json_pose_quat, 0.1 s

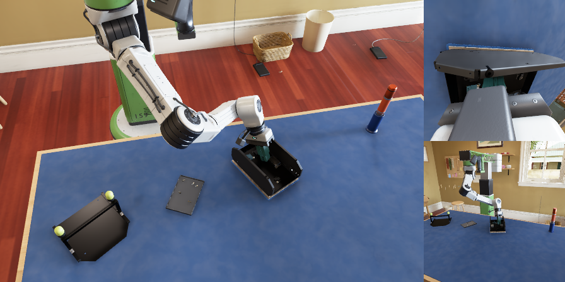R 540 458 794, 33 26 -91, 65 64 42, 5. Base. Camera 1301 102 1819, -65 13 -75, 19 98 0
{"arm": {"position": [0.540, 0.458, 0.794], "rotation": [0.101, 0.383, 0.899, 0.188], "gripper": 0.005}, "base": [0.000, 0.000, 0.000]}

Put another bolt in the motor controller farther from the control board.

{"arm": {"gripper": 0.020}}
